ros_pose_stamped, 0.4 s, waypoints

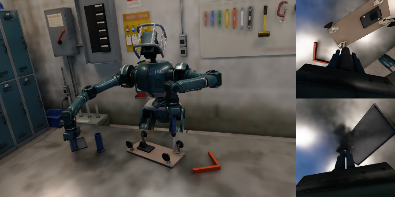R 602 -342 19, 0 0 -100, -99 -13 0, 7. L 523 259 171, 2 -3 -100, -86 -50 0, 35. Base. Camera 1493 541 677, -87 -36 -32, -35 93 -10
right_pose: {position: {x: 0.6022, y: -0.3415, z: 0.0190}, orientation: {x: 0.752, y: -0.659, z: 0.000, w: 0.000}}
right_gripper: {position: 0.0067}
left_pose: {position: {x: 0.5234, y: 0.2587, z: 0.1712}, orientation: {x: 0.867, y: -0.498, z: 0.014, w: 0.007}}
left_gripper: {position: 0.0352}
base: {forward: 0.0000, left: 0.0000, turn_left: 0.000}

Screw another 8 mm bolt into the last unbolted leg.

right_pose: {position: {x: 0.6021, y: -0.3416, z: 0.0190}, orientation: {x: 0.752, y: -0.659, z: 0.000, w: 0.000}}
right_gripper: {position: 0.0037}
left_pose: {position: {x: 0.5236, y: 0.2588, z: 0.1717}, orientation: {x: 0.867, y: -0.497, z: 0.013, w: 0.004}}
left_gripper: {position: 0.0000}
